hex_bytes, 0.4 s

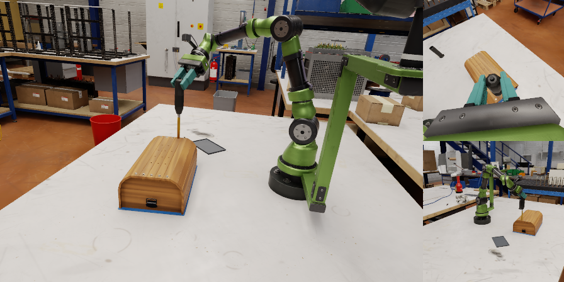R -98 180 959, -44 61 -66, -83 0 56, 31. Camera 493, 2 37 93, 100 -7 0

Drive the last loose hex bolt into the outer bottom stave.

81F739765800800800FFF
